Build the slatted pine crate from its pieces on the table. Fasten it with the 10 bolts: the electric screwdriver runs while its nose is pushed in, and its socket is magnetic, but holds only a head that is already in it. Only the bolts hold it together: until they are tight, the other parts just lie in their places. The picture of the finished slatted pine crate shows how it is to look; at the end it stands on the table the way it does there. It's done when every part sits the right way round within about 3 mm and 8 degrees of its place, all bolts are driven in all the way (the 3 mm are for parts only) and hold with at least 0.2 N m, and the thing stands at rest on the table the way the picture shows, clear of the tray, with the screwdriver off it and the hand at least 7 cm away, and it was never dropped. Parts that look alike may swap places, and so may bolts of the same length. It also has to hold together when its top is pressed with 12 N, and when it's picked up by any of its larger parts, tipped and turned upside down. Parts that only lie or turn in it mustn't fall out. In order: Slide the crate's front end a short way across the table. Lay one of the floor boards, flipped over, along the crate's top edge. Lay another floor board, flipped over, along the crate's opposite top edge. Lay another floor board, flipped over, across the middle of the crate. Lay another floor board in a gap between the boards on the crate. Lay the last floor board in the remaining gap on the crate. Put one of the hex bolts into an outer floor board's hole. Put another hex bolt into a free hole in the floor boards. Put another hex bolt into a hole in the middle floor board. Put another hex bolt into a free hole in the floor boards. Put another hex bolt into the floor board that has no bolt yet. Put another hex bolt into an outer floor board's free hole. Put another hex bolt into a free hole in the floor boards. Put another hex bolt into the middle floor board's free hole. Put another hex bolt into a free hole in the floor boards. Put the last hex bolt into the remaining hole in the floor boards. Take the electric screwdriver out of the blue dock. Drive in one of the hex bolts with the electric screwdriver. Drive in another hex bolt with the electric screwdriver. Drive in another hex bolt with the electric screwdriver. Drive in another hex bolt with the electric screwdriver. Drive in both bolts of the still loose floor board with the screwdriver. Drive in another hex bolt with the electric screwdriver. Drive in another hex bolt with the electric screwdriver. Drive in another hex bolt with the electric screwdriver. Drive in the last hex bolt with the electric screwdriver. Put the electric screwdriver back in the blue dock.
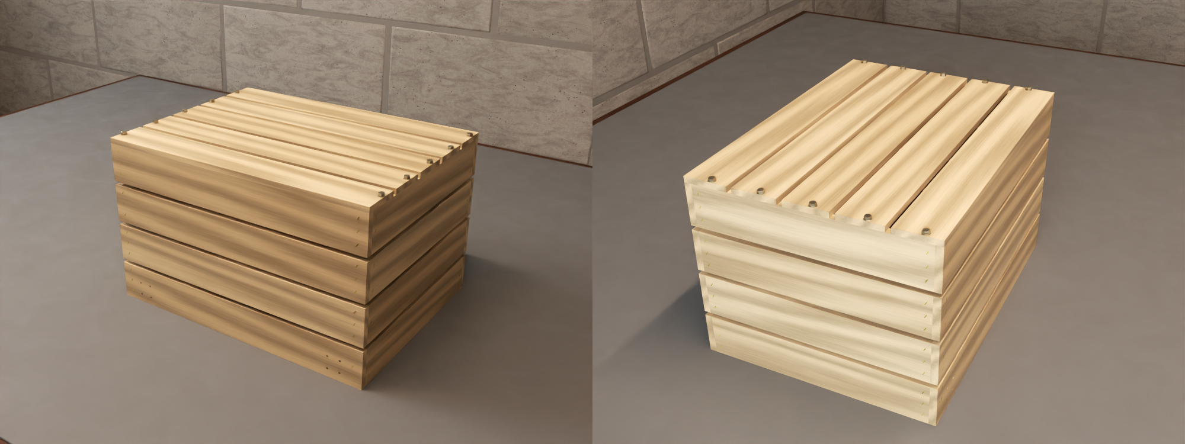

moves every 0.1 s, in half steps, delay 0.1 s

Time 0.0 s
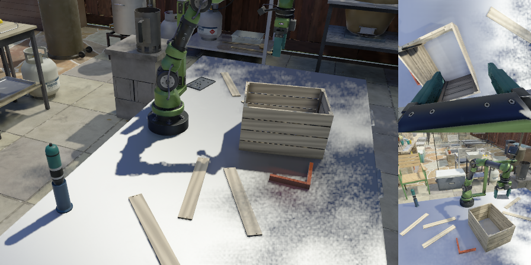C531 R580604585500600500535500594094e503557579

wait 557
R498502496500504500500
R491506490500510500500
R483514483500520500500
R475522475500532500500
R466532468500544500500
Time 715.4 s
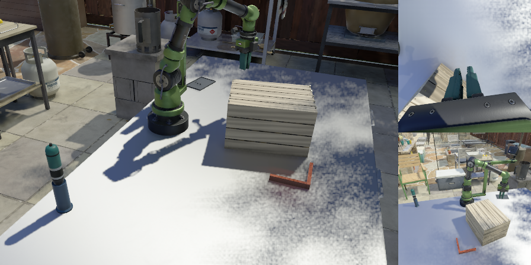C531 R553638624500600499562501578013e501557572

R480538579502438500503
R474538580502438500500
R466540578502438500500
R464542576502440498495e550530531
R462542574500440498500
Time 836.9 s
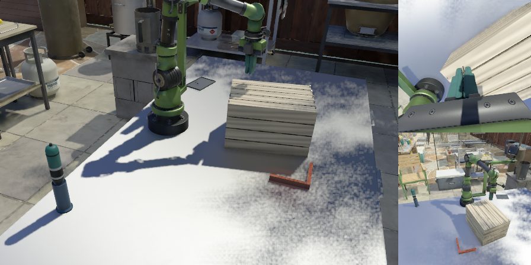C531 R553626580499600500573500432006e477552579

R479500447500562500500
R477500445500562500500e487502521
R475502445500562500500
R471506450498562500500
R471510454498560500500
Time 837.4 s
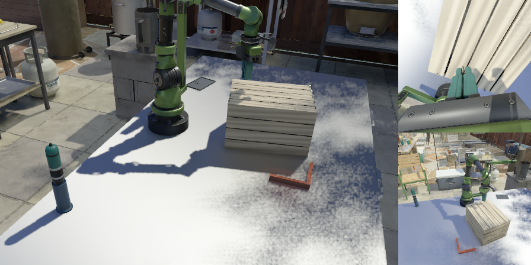C531 R546626566500600500523500403006e473552584

R474516457500554500500
R478520467500546502500
R483522475500534502500
R487520485500522500500
R494516492
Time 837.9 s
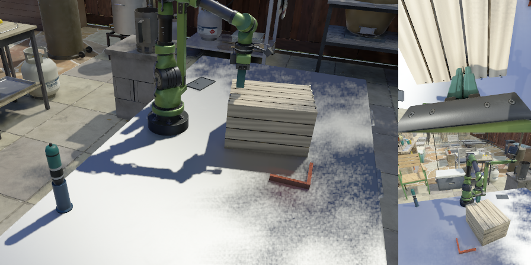C531 R541631557499600501486501401006e473552586

R498512498
hold
R502502500500500500500
R502500500
hold
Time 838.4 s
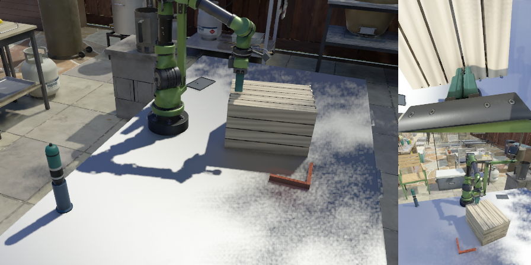C531 R541633557500600501484500401006e473552585

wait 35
R500502500
R498508500
R498512500
R500512500
R502510500
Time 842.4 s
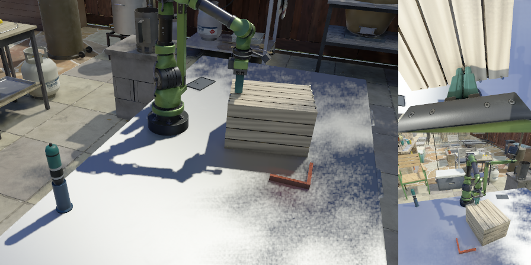C531 R541635557500600501484501401006e473552585

R502508500
R500506500500500500514
R500502500500500500507
hold
hold
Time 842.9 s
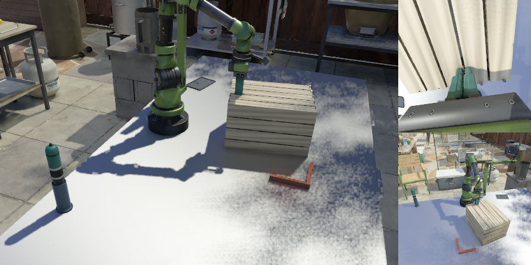C531 R541636557500600501484501401008e474552584

hold
hold
hold
hold
hold
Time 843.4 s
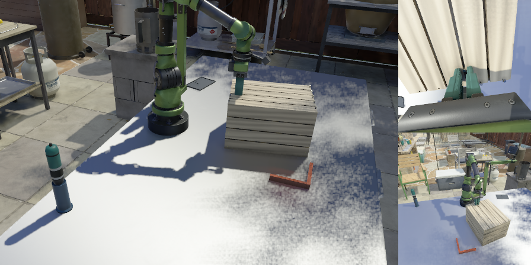C531 R541636557500600501484501401013e474552584

hold
hold
hold
hold
hold
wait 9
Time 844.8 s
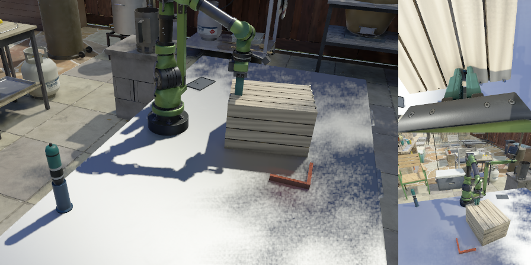C531 R541636557500600501484501401013e474552584

hold
hold
hold
R500502500500500500487
hold
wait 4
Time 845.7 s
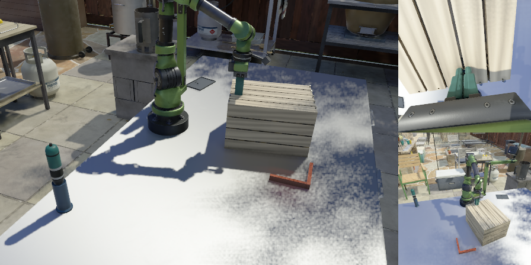C531 R541636557500600500484500401006e474552584

hold
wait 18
R498498500
R498496500
R500492500
R500488500
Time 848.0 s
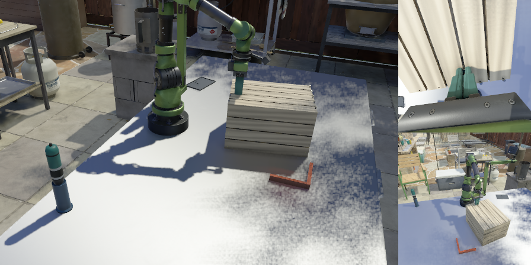C531 R541635557500600501484501401006e473552585

R500484500
R500480498
R500484500
R498490502
R496494504
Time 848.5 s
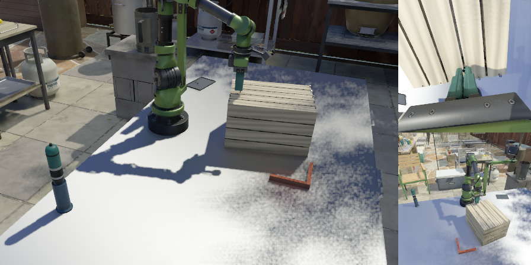C531 R541631557500600501484500401006e472552586

R490494509
R483494513
R475496517
R473498520
R475500517
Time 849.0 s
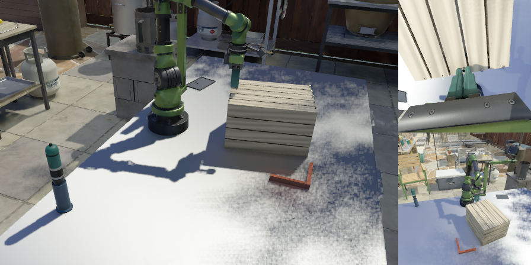C531 R536630561500600500484500401006e467554593

R481500513
R486500509
hold
R498500502
hold
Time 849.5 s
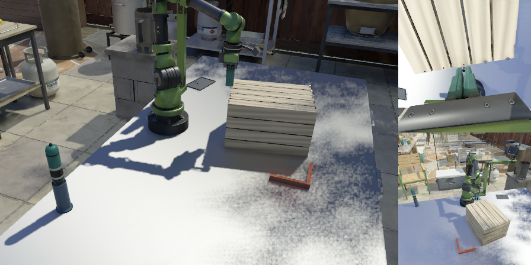C531 R532630563500600501484501401006e465555596

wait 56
R502502500
R502506500
R502508500500500498500
R502510500
hold
R500504500
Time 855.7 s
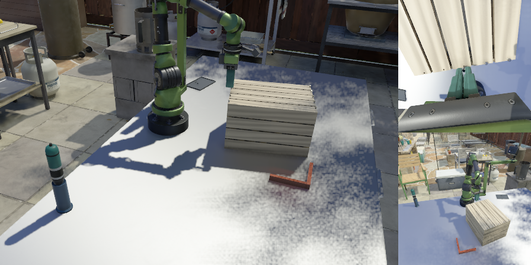C531 R533632563500600501484501401006e465554596

hold
hold
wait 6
R498502500
R498504500
R498506500
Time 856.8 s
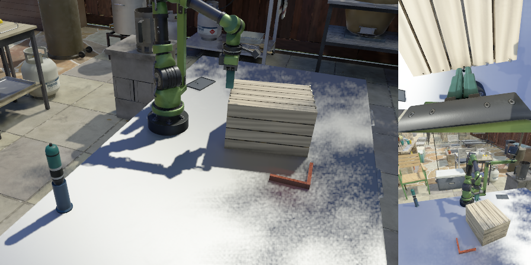C531 R533633563500600501484501401006e465554596

R500506500
R500508500
R500512500
R500500500
hold
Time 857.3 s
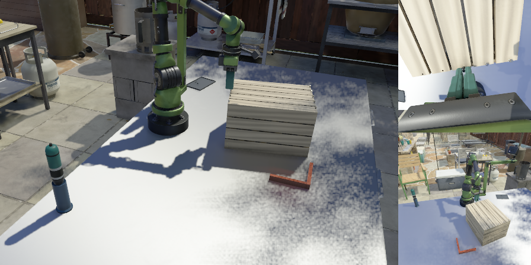C531 R533633563500600501484501401006e465554596

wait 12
R500504500
R500506500
R500508500
R500512500
R500500500
hold
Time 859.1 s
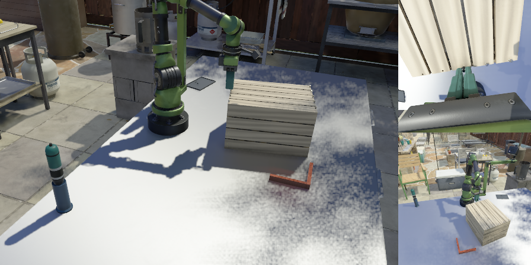C531 R533633563501600500484501401006e465554596

hold
hold
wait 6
R498502500
R498508500
R498510500
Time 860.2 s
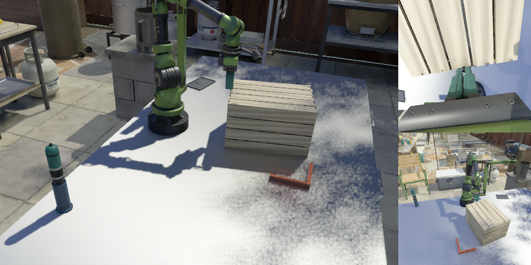C531 R533633563501600500484501401006e465555596

R500500500
hold
hold
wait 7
R500498500
R498496500
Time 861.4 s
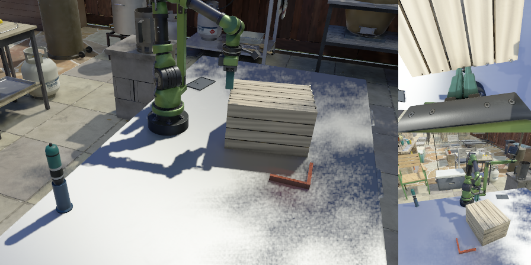C531 R533633563500600501484501401006e465554596

R498492500
R498490502
R500490500
R500490498
R500492498
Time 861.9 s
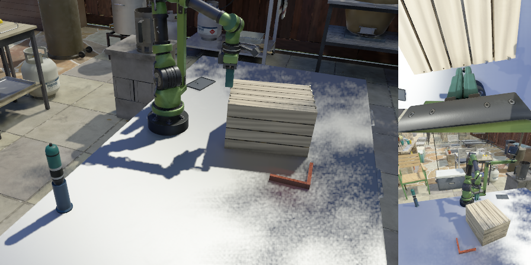C531 R532630563501600500484501401006e464555596

hold
hold
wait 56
R502504500
R504506500
R504508500
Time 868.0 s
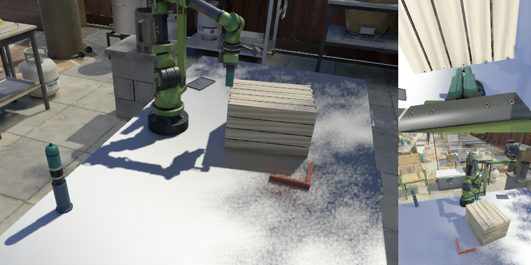C531 R533631563500600501484501401006e465555596

R504508500502500500500
R502506500
R502504500
hold
R500502500
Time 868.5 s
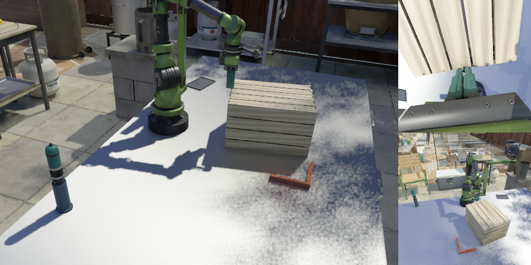C531 R533632562500600501484501401006e466554595

hold
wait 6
R500504500
R500506500
R500508500
R500508500
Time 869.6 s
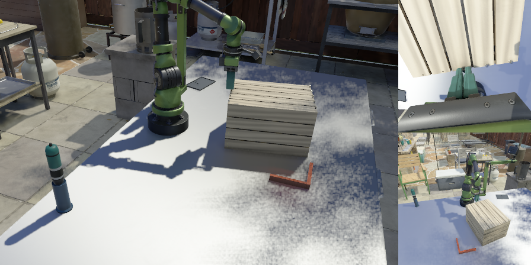C531 R533634562500600501484501401006e466554594

R500508500
R498506502
hold
hold
hold
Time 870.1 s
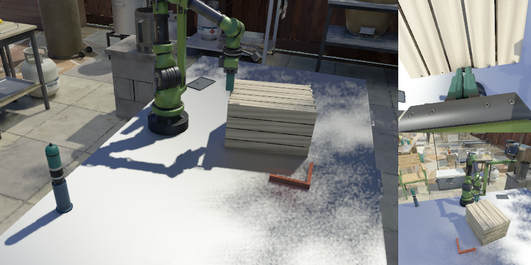C531 R533635563501600501484501401006e466554595

R500500500
hold
hold
hold
hold
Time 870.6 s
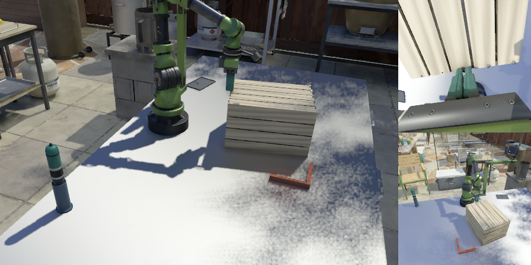C531 R533635563500600501484501401006e466554594

hold
hold
hold
hold
hold
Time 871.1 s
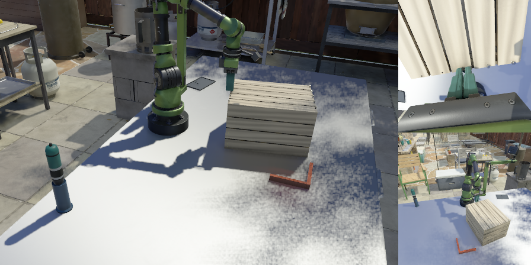C531 R533635563500600501484501401006e466554594

hold
hold
hold
hold
hold
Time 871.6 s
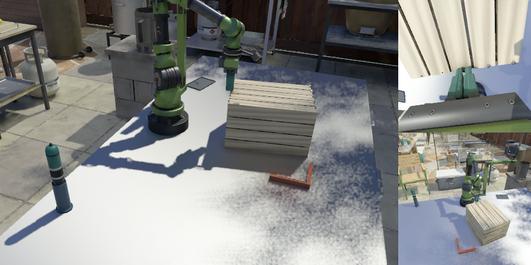C531 R533635563500600501484501401006e466554594

hold
hold
hold
hold
hold
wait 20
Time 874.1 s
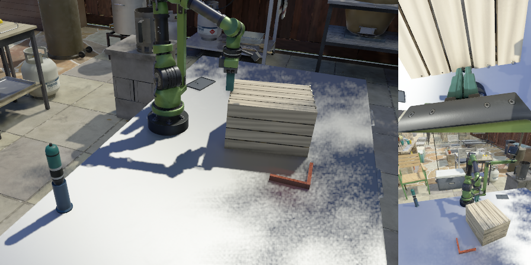C531 R533635563500600501484501401006e466554594

hold
hold
hold
hold
hold
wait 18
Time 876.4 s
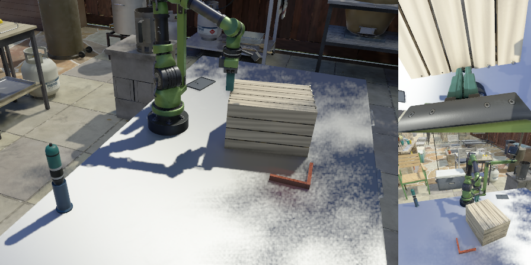C531 R533635563500600501484501401006e466554594

hold
hold
hold
hold
hold
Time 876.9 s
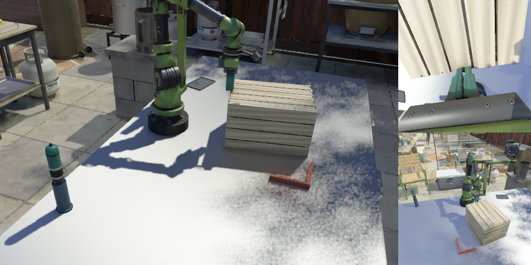C531 R533635563500600501484501401006e466554594

hold
hold
hold
hold
hold
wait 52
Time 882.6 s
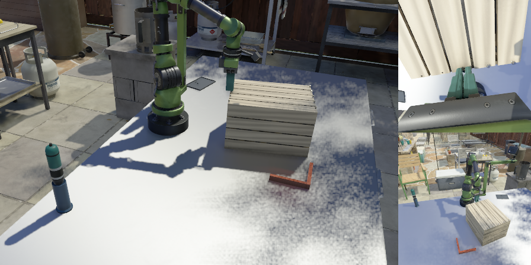C531 R533635563500600501484501401006e466554594

hold
hold
hold
hold
hold
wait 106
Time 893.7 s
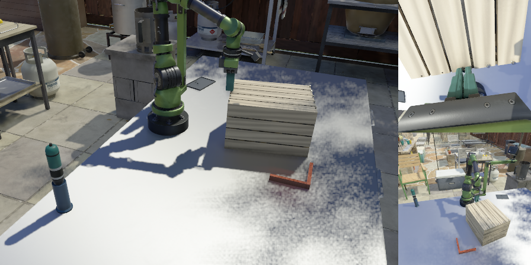C531 R533635563500600501484501401006e466554594

hold
hold
hold
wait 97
R500500500500500500514
R500500500500500500507
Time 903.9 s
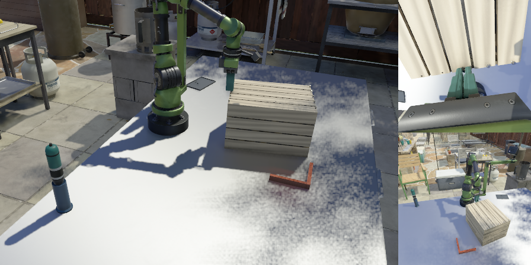C531 R533635563500600501484501401006e466554594

hold
hold
R500498500
R500496500
R500492498
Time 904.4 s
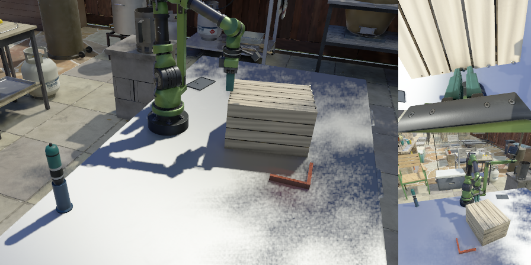C531 R533634563500600501484501401013e466554595

R500488498
R500484500
R502480500
R502478500500498500500
R502480502500494500500
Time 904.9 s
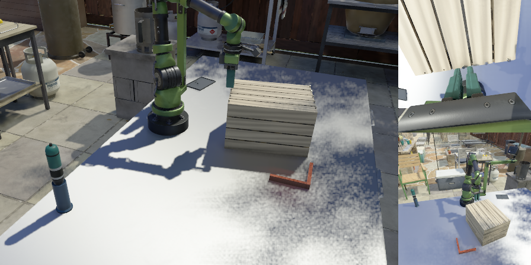C531 R533629563501600501485502401013e465554595

R504484506500486500500
R509486512500472500500
R513486519500454500500
R520488529500436500500
R524494537500424500500
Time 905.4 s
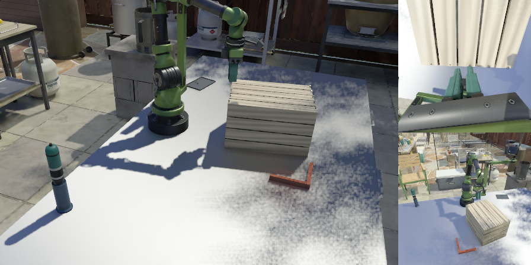C531 R536626567500600501519501402013e464554593

R526498541500418500500
R524500543500416500500
R522502543500416500500
R523502545500416500500
R523500545500416500500
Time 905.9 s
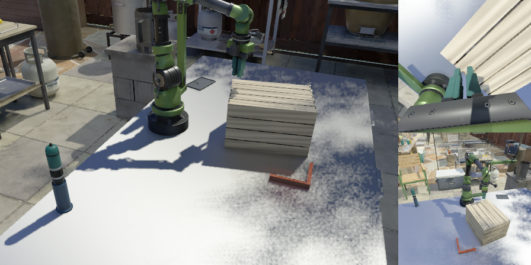C531 R542626578499600500583501444013e467552586

R521500547502416500500
R519498547502416500500
R517498549500414500500
R515498551500414500500
R511500553500416500500
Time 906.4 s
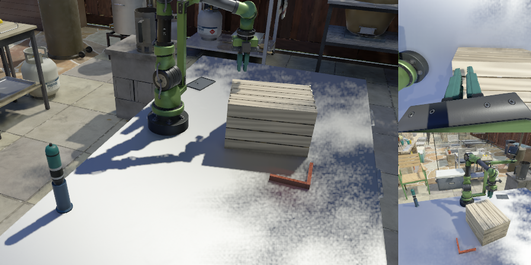C531 R547625592499600500598502521013e472552581

R511500555500416500500
R509502556500416500500
R507508556502416500500
R503516556502416500500
R499524556500416500500
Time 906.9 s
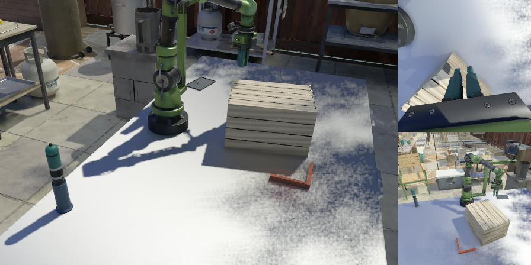C531 R549628608499600499547501588013e479552579

R495528558500416500500
R493530558500416500500
R491532559500416500500
R489532561502416500500
R487532561502416500500
